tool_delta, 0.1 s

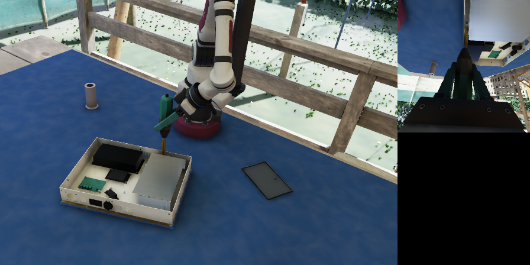R -53 603 867, -64 75 17, -27 0 -96, 34. Camera 768, 6 58 81, 100 -9 0

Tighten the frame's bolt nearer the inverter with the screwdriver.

R505500504500500500466
